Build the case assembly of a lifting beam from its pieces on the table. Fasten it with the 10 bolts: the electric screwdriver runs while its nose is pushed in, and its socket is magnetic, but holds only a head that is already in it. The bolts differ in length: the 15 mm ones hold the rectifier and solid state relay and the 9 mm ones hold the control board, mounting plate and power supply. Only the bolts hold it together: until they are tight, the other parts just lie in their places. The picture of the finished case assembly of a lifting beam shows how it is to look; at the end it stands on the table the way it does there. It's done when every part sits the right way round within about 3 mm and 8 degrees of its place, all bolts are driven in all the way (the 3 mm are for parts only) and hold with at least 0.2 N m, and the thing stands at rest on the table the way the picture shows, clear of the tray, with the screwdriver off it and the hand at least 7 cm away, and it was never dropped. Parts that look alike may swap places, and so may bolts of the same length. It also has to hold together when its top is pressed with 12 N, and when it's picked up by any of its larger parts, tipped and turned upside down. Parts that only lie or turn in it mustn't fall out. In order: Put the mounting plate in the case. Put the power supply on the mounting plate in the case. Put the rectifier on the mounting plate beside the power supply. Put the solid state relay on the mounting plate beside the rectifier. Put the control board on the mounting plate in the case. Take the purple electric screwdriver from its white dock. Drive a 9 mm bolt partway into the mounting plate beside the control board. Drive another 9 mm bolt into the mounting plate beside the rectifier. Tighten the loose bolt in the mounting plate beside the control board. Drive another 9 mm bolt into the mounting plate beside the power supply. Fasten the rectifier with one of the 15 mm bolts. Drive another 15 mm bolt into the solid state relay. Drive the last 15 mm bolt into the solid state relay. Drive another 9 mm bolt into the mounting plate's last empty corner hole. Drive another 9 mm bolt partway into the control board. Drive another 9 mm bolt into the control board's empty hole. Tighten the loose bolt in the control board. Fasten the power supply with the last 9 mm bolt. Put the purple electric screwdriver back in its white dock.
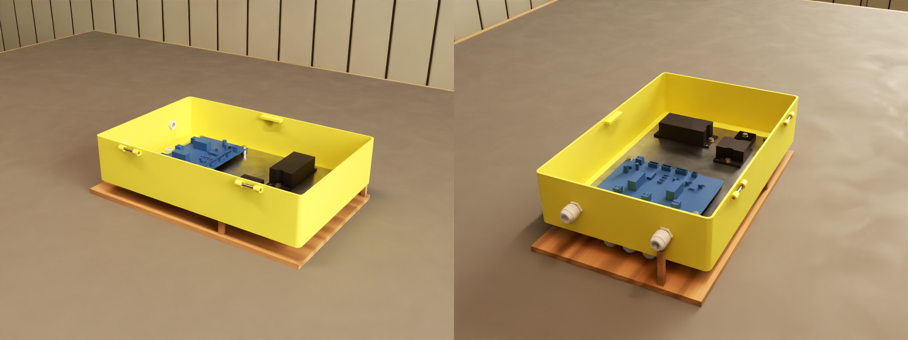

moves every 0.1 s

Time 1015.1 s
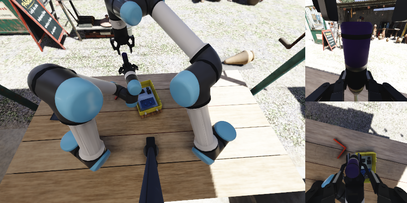C560 R458619408499600501596500529063 L452647411469526592595500532035

R533487501500504500500 L479499498500499500500
R544495501500506500500 L465499496500497500500
R550503501500509499500 L455500495500494500500
R553508501500510499500 L450501495500491500500
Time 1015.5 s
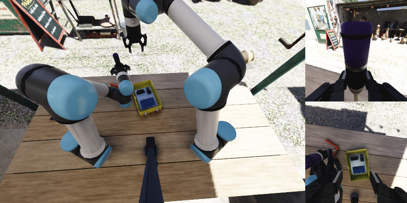C560 R477618409500600501598500518062 L436647409464526590593500537035

R553511501500511500500 L448500496500489500500
R552511501500511500500 L447500495499488501500
R552511501500511499500 L447499495499487501500
R552511501500511499500 L447499495500487500500
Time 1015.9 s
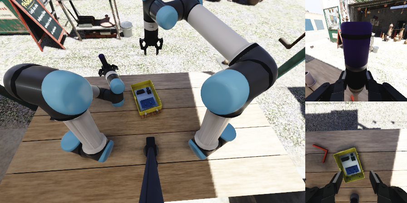C560 R500623409500600500600500502062 L413647407449526582585500553035

R552511501500510500500 L446499495500487500500
R551511501500510500500 L446499495500488500500
R551511501500511499500 L447500495500488500500
R552511502500511499500 L447499495500487500500
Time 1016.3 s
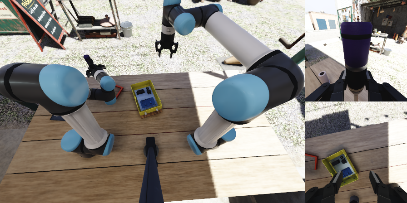C560 R523628410499600500599501485062 L389647405436526572575500567035

R551511502501510499500 L446498495500487500500
R549510501501508499500 L446499495500487500500
R543508500500506499500 L446500494500488501500
R532506501 L447500495500488501500
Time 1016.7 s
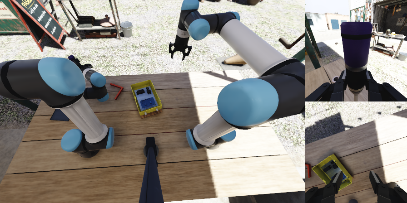C560 R543632410499600500597501474062 L366647403424526560562500579035

R520504501500501499500 L447500495500488500500
R510502500 L446500494500488500500
L447500494500489500500
L450500495500491500500
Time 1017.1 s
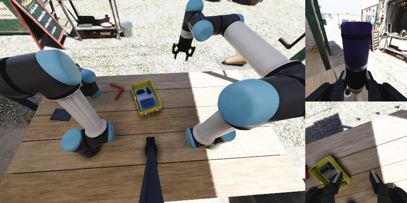C560 R547633410500600500597500474062 L343647401415526546548500588035

L456502496500494501500
L467504497500497501500
L479505498
L491509499
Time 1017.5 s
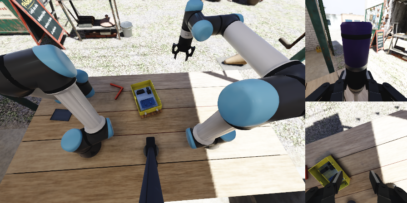C560 R547633410500600500597500474063 L330650399414526543544500590035

L498510500
hold
L500501500
hold
hold
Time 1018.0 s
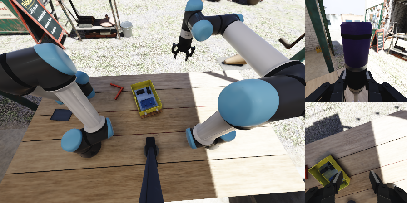C560 R547633410500600500597500474062 L330652399413526543544500590035

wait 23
L500501500
L500505500
L500509500
L500513500
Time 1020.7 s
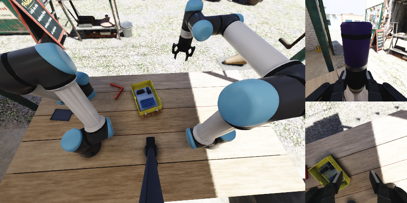C560 R547633410500600500597500474063 L330654399414526543544500590035

L500517500
L500522500
L500527500
L500531500
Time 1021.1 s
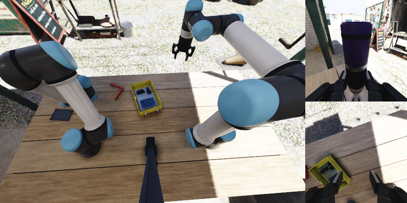C560 R547633410500600500597500474062 L330664399414526543545500590035

L499532500
L499528501
L500522501
L500517500
